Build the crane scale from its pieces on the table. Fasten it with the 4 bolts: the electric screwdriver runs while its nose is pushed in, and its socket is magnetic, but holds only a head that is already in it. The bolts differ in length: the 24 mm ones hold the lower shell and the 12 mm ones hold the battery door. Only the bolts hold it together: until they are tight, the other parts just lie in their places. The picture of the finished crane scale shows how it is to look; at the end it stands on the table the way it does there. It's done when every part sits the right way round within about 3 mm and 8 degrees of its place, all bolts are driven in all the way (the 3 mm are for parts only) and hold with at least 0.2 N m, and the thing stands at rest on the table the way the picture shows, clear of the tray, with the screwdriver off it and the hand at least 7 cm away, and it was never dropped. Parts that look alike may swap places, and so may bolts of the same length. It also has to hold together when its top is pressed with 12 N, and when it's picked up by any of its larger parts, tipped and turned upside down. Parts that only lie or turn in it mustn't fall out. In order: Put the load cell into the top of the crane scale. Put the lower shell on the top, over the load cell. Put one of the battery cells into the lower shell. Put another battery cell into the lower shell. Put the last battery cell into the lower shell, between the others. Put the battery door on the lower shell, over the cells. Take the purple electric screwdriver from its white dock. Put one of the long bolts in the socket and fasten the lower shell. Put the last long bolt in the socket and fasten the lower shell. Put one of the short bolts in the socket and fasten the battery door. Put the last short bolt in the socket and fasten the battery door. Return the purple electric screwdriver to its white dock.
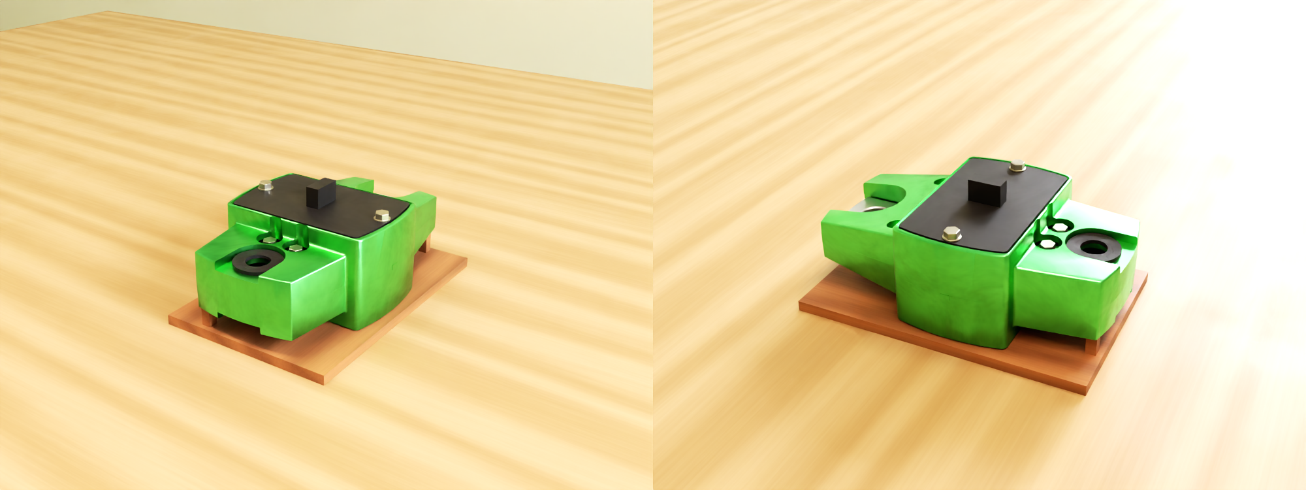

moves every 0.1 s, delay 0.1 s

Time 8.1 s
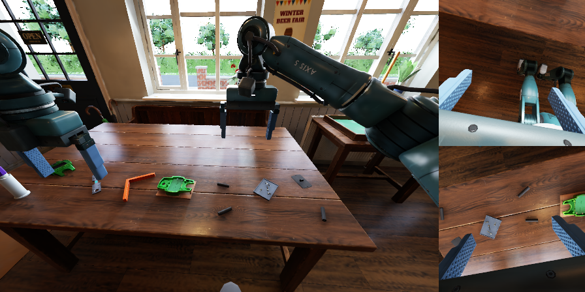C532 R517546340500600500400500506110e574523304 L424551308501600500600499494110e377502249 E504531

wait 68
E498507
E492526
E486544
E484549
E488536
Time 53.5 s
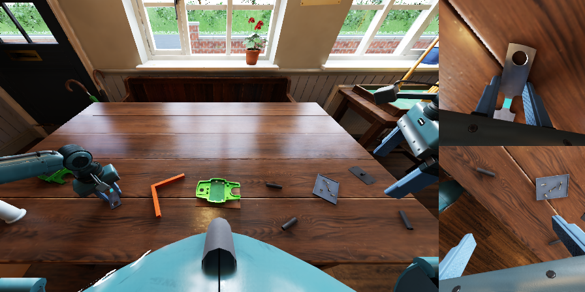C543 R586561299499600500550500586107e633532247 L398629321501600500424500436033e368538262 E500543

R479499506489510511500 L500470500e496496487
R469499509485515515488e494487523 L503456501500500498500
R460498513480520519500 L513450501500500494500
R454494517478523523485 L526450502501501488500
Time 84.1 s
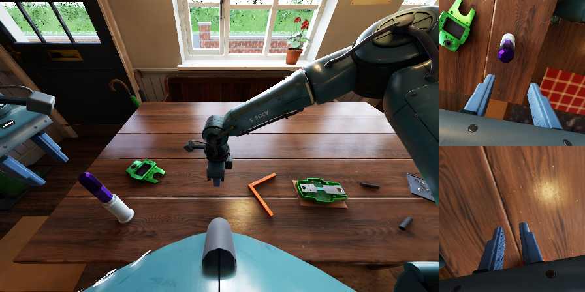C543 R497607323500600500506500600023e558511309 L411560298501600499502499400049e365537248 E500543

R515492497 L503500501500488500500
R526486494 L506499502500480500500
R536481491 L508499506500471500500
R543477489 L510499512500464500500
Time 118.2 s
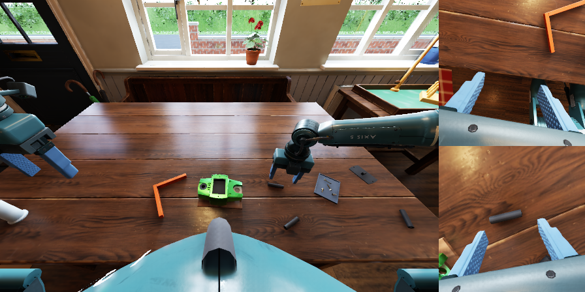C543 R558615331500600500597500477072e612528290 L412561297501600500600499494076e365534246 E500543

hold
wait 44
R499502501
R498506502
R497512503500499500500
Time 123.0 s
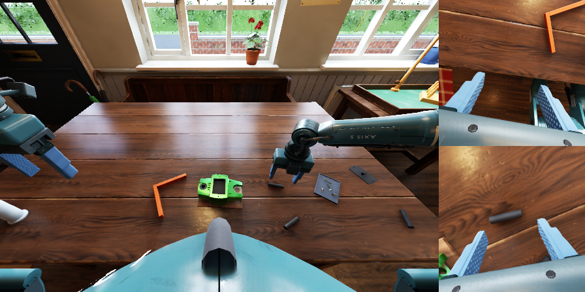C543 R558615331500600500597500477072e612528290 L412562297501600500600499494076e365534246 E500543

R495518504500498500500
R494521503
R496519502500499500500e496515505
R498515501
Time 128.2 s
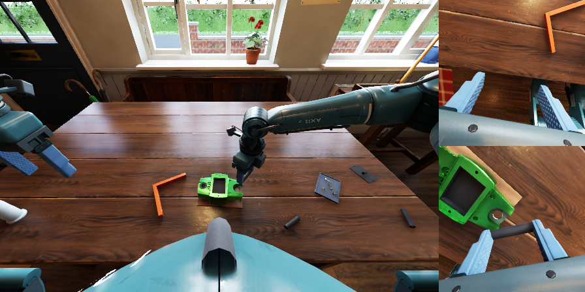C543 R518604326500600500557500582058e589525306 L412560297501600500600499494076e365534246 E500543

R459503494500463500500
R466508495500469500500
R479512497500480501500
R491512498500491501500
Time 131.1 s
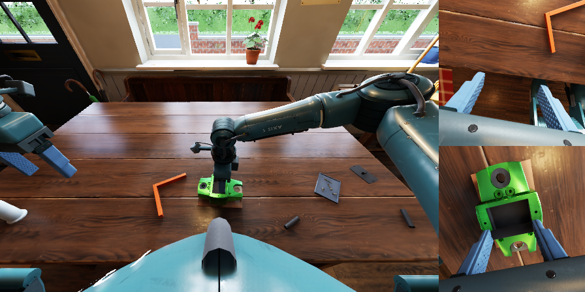C543 R502609324500600501506499600058e572529312 L412561297501600500600499494076e365534246 E500543

R500506500504500499500
R500507500504500500500
R501506500
R500504499
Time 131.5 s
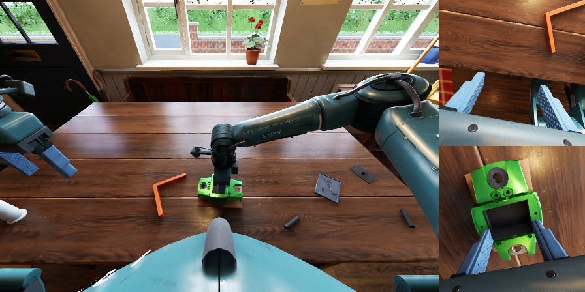C543 R502612324500600507506493600058e571530312 L412561297501600500600499494076e365534246 E500543

R500502498
R500501498499500500500
R500501498498500500500
R500502499496500500500
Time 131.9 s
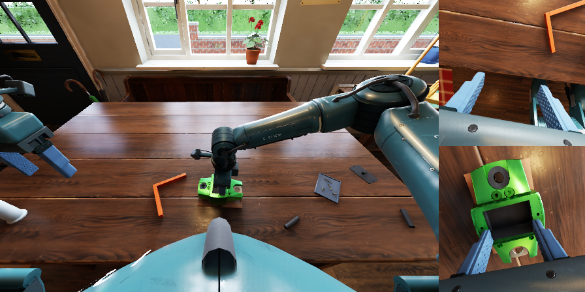C543 R502613323500600507507493600058e571530312 L412561297501600500600499494076e365534246 E500543

R500503500495500500500
R500503500495500500500
R500502501497500500500
hold
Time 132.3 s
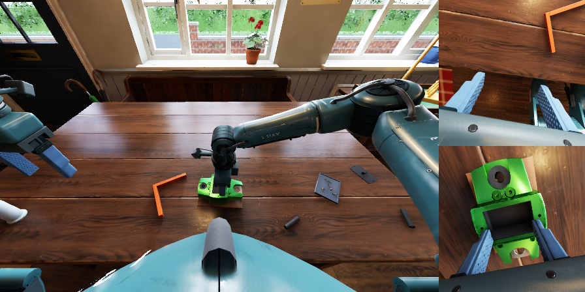C543 R502614323500600501506499600058e571532312 L412561297501600500600499494076e365534246 E500543

R499501501
hold
hold
hold
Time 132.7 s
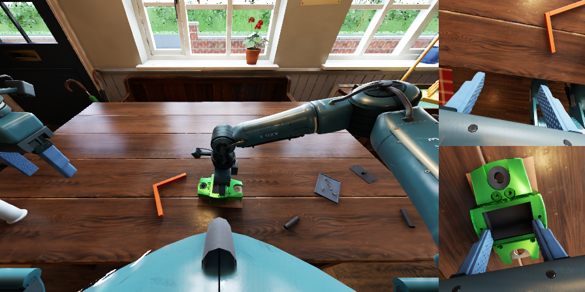C543 R502614323500600500506500600058e571532313 L412561297501600500600499494076e365534246 E500543

hold
hold
R500501500500500500514
R500501500500500500505
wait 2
R500498500
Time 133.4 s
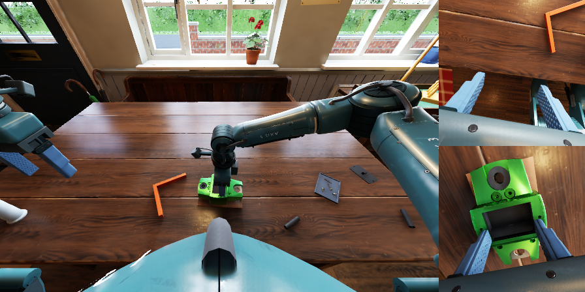C543 R502614324500600500506500600063e571532313 L412561297501600500600499494076e365534246 E500543

R500493500
R500484500
R500474501e503483497
R500469501 Le500498498
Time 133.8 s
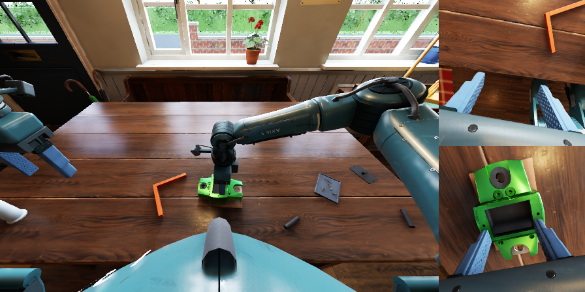C543 R502610323500600500506500600063e571531312 L412561297501600500600499494076e365534246 E500543

R499474501
R499483500
R500494500
hold
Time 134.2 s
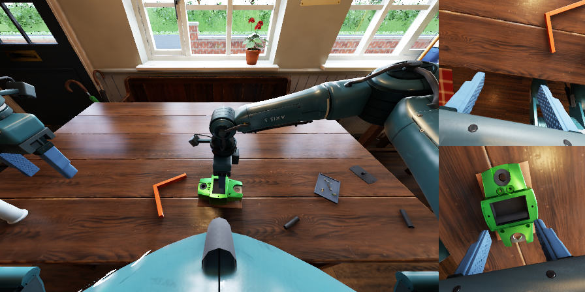C543 R501601324500600500506500600063e572524311 L412561297501600500600499494076e365534246 E500543

hold
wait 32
R501500499
R507501499
R516501498500501500500
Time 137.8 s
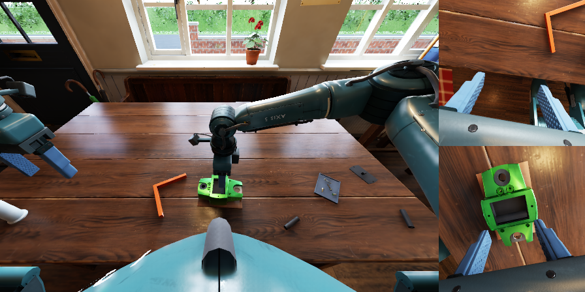C543 R502601323500600500506500600063e573524311 L412561297501600500600499494076e365534246 E500543

R528502496500502500500
R538502495500503500505
R547502494500504500500
R552502492500504500500
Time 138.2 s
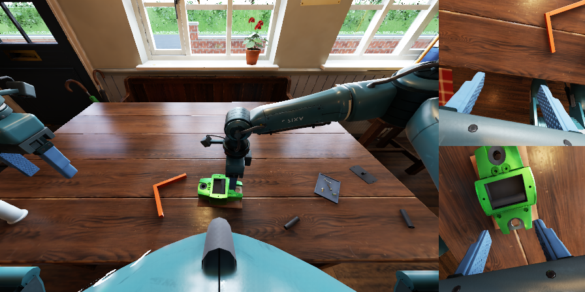C543 R514602322500600500510500600068e587524306 L412561297501600500600499494076e365534246 E500543

R554502492499504500497
R555502492499504500500
R555502493500504500500
R555502493500504499500
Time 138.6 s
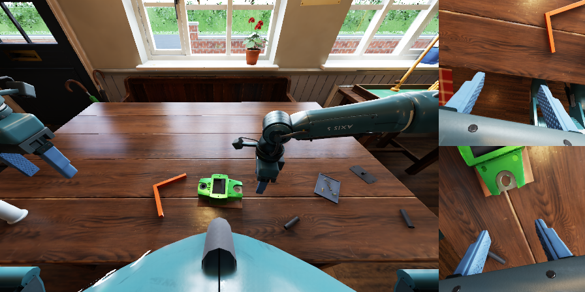C543 R537603319499600500515500599065e608526293 L412561297501600500600499494076e365534246 E500543

R555502493500505499500e538503459
R556502494500505499500
R555502495500504500500
R555502495499504500503
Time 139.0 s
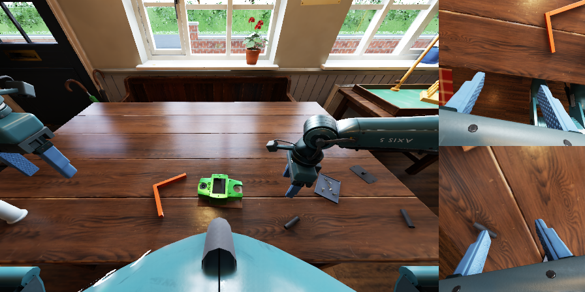C543 R557603317500600501521500598065e620527280 L412561297501600500600499494076e365534246 E500543

R555503494499504499500
R555503493500504499500
R555503491500504499500
R555502491500505500500
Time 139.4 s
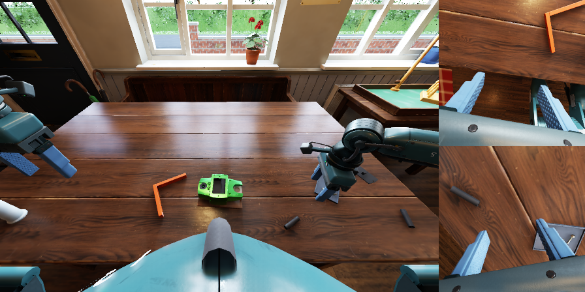C543 R580604314499600500527500596068e630533260 L412561297501600500600499494076e365534246 E500543

R555501493500505500500
R554501494500504499505
R553502494500504499500
R554502493500504499500
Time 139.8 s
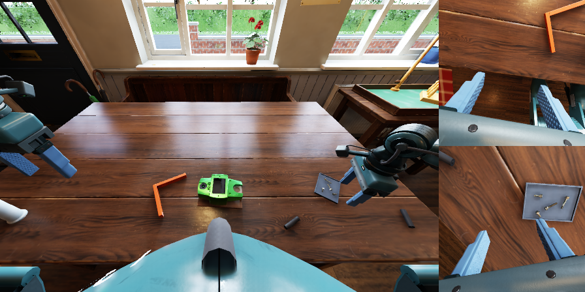C543 R605605311500600500533500594073e634539240 L412561297501600500600499494076e365534246 E500543

R555503492500504500500
R556503492500505500500e499510482
R555503493500505499500
R554502493500504499500
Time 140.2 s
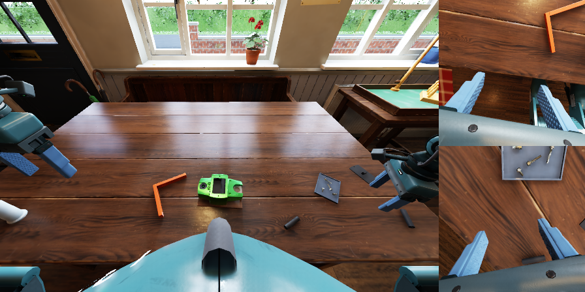C543 R628605308499600500539500592073e634542232 L412560297501600500600499494076e365534246 E500543

R554502493500504499503
R553505493500504500500
R545510495500504500500
R534514497500503499496
